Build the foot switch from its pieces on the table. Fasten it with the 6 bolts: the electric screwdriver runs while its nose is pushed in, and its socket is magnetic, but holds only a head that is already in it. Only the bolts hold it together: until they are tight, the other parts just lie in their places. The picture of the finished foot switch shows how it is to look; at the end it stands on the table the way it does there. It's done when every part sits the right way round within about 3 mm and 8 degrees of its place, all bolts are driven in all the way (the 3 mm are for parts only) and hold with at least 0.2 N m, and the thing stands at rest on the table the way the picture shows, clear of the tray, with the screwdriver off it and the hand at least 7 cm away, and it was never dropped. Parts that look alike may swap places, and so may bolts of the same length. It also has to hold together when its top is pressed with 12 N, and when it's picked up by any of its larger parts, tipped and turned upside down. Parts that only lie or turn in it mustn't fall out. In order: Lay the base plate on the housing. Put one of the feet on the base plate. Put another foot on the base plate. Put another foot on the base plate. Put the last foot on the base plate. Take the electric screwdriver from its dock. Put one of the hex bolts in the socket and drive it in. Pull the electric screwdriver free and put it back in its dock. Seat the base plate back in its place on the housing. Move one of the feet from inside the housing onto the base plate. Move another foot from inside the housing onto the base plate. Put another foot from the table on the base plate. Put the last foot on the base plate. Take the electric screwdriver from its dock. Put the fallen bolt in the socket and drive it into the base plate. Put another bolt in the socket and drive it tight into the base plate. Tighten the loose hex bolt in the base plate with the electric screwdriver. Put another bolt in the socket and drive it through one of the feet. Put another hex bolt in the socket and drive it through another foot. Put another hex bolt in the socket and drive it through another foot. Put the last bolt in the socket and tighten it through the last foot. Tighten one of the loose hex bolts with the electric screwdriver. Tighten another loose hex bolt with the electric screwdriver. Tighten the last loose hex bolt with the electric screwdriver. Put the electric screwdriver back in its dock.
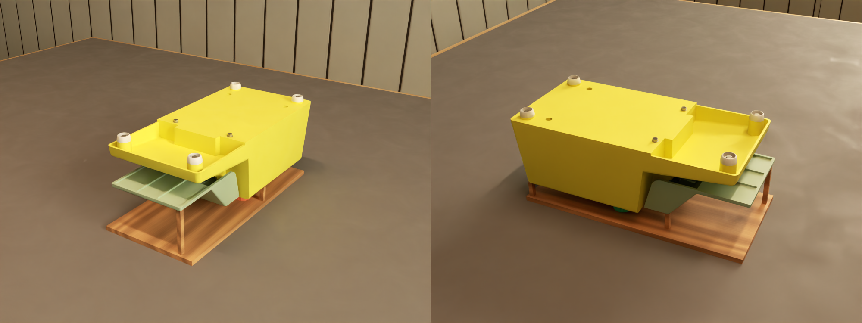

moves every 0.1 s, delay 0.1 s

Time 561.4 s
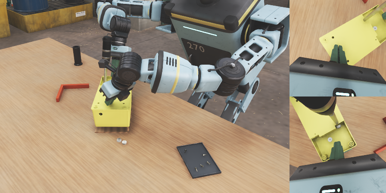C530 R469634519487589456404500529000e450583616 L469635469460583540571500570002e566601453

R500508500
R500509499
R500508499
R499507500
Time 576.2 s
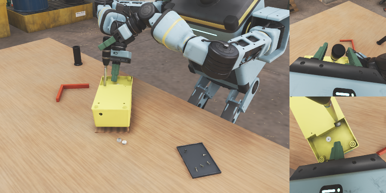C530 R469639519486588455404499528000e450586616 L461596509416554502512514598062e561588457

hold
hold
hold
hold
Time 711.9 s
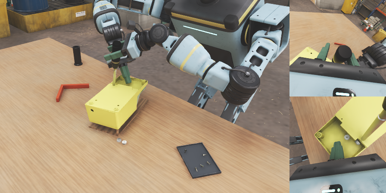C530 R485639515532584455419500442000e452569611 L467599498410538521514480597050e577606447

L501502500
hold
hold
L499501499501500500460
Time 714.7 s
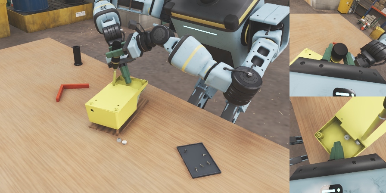C530 R485639515532583455418500442000e452569611 L468598499410536524519482597032e578606446

hold
L500504497
hold
hold
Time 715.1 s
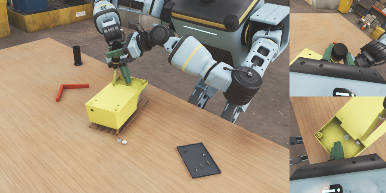C530 R485639515532583455418500442000e452569611 L468598499410536524519482597032e578606446

hold
hold
hold
hold
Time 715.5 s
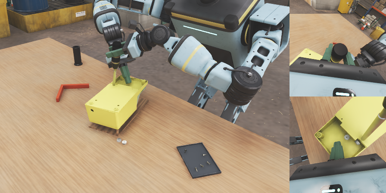C530 R485639515532583455418500442000e452569611 L468598499410536524519483597032e578606446

hold
hold
hold
hold
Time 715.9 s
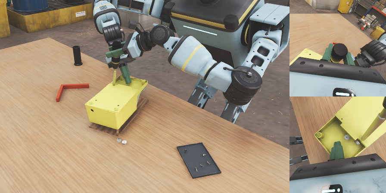C530 R485639515532583455418500442000e452569611 L468598499410536524519483597032e578606446

hold
hold
hold
hold
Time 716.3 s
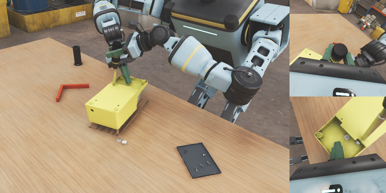C530 R485639515532583455418500442000e452569611 L468598499410536524519483597032e578606446

hold
R499509500 L500504498501500498500
L501504498
R499510500 L501504498501500498500
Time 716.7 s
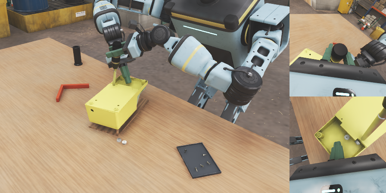C530 R485639515532583455418500442000e452569611 L468598499410536524519483597032e578606446

L501504498501500498500
R499511500 L501504499
L501504499501500499500
hold
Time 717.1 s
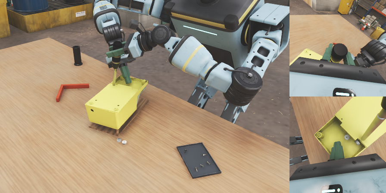C530 R485639515532583455418500442000e452569612 L468598499409535523518484597032e578607446

hold
L500504498
L500504498501500497500
hold
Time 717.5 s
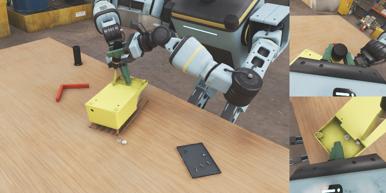C530 R485639515532583455418500442000e452569612 L469598499409534523519484597032e578607446

hold
hold
hold
hold
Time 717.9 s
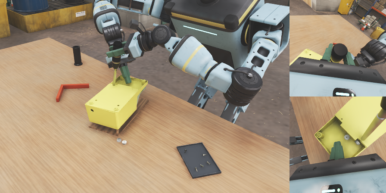C530 R485639515532583455418500442000e452569612 L469598499409535523519484597032e578607446

hold
hold
hold
hold
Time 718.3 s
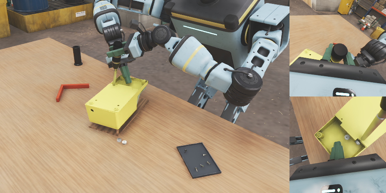C530 R485639515532583455418500442000e452569612 L468598499409535523519484597032e578607446

hold
hold
hold
hold
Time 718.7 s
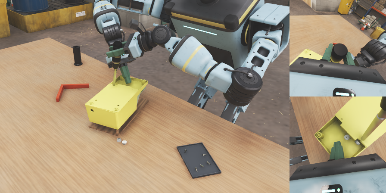C530 R485639515532583455418500442000e452569612 L469598499409535523519485597032e578607446

hold
hold
hold
hold
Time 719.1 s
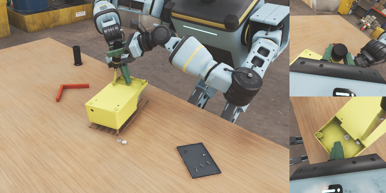C530 R485639515532583455418500442000e452569612 L469598499409535523519484597032e578607446

hold
hold
hold
hold
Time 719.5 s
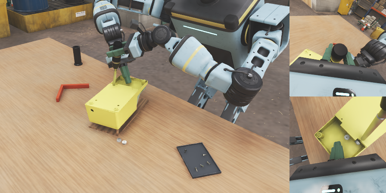C530 R485639515532583455418500442000e452569612 L469598499409534523519484597032e578607446

hold
hold
hold
hold
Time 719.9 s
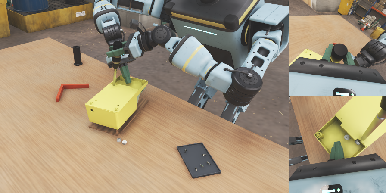C530 R485639515532583455418500442000e452569612 L469598499409535523518484597032e578607446

hold
hold
hold
R500512500 L501504499500500499500
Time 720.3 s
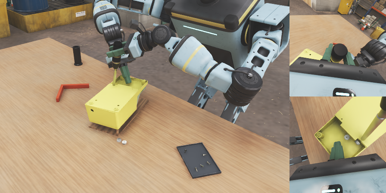C530 R485639515532583455418500442000e452569612 L469598499409535523519484597032e578607446

L502504500500500499500
L503504499500500499500
R500513500 L503504500
L503504500499500499500
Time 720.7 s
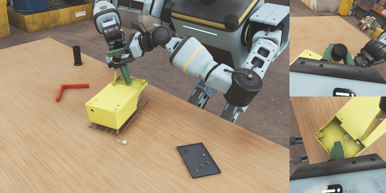C530 R485639515532583455418500442000e452569612 L469598500408533523519485597032e579608446

L503504500
L502504499500500499500
hold
L501504499
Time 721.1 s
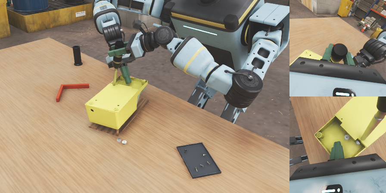C530 R485639515532583455418499442000e452569612 L470598500408532522519487597032e579609446

hold
hold
hold
hold
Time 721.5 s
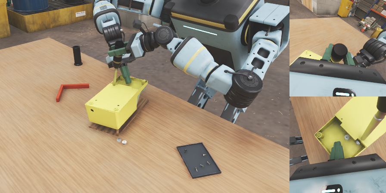C530 R485639515532583454418499442000e452569612 L470598500408532522519487597032e579609446

hold
hold
hold
hold
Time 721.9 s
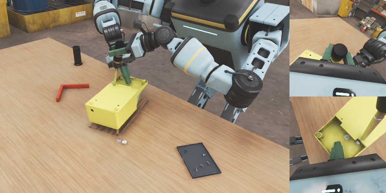C530 R485639515532583454418499442000e452569612 L470598500408531522519488597032e579609446

hold
hold
hold
hold
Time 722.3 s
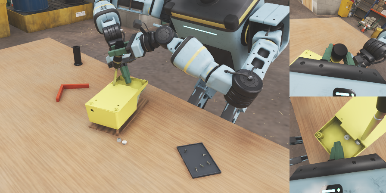C530 R485639515532583454418499442000e452569612 L470598500408532522519488597032e579609446

hold
hold
hold
L500505498
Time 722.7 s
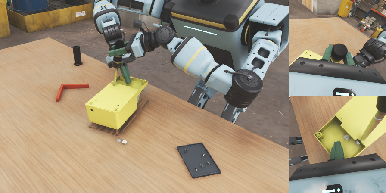C530 R485639515532583454418499442000e452569612 L470598500408532522519488597032e579609446

L500504498
hold
hold
hold
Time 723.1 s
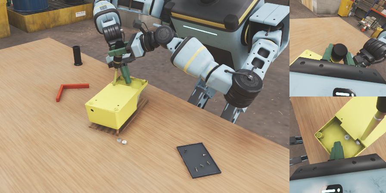C530 R485639515532583454418499442000e452569612 L470598500408532522519488597031e579608446

hold
hold
hold
hold
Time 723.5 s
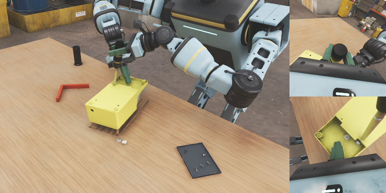C530 R485639515532583454418499442000e452569612 L470598500408532521518488598032e579609446

hold
hold
hold
L502505499500500498500
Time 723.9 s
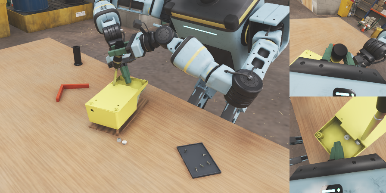C530 R485639515532583454418499442000e452569612 L470598500408532522519488597032e579608446

L502504500499500499500
R500514501 L502504501e501497498
L503504501499500499500
L502504500500500499500
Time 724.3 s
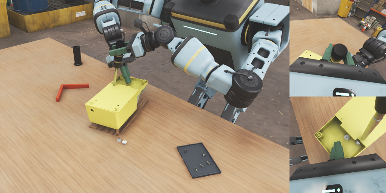C530 R485639515532583454418499442000e452569612 L471598501407531521519490598032e579608446

L502505500500500499500
L501504499
hold
hold
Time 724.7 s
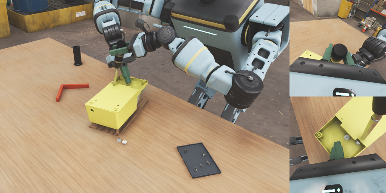C530 R485639515532583454418499442000e452570612 L471598501407530521519491598032e579609446

hold
hold
hold
hold
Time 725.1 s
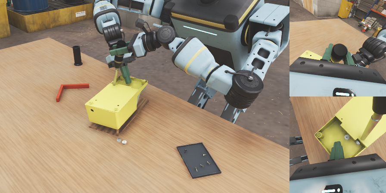C530 R485639515532583454418499442000e452570612 L471598502407530520519491598032e579609446

hold
hold
hold
hold
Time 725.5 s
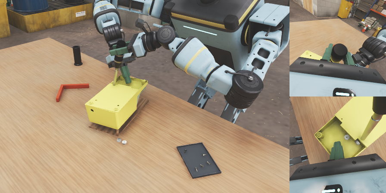C530 R485639515532583454418499442000e452570612 L471598502407529520519491598032e579609446

hold
hold
hold
hold
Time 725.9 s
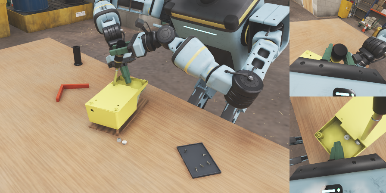C530 R485639515532583454418499442000e452570612 L471598502407530521519491598032e579609446

hold
hold
hold
hold
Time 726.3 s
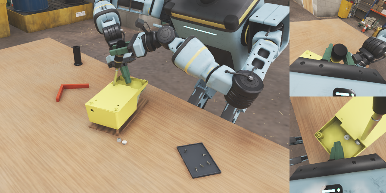C530 R485639515532583454418499442000e452570612 L471598502407530521519491598032e579609446

hold
hold
hold
hold
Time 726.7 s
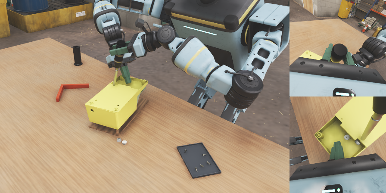C530 R485639515532583454418499442000e452570612 L471597502407530521519491598032e579609446

hold
hold
hold
hold
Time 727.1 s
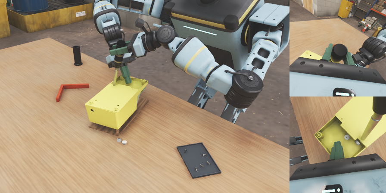C530 R485639515532583454418499442000e452570612 L471597502407530520519491598032e579609446

hold
hold
L501505500500499498500
L501504501499500498500
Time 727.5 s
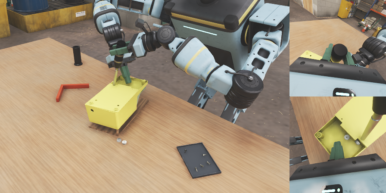C530 R485639515532583454418499442000e452570612 L471598502407530521519491598032e579609446

L502504501499500498500
R499514501 L502505501499500499500
L502504501498500499500
L502504502
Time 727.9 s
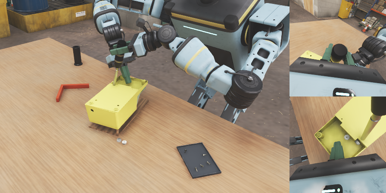C530 R485639515532583454418499442000e452570612 L472597502406529519518493598032e579610446

L501505501499500498500
hold
hold
hold
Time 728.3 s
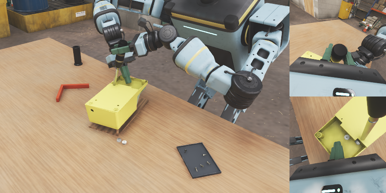C530 R485639515532583454418499442000e452570612 L472597503406528518518496598032e579610446

hold
hold
hold
hold
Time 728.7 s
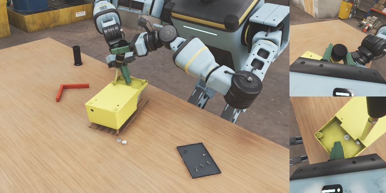C530 R485639515532583454418499442000e452570612 L472597503406528519518496598032e579610446

hold
hold
hold
hold
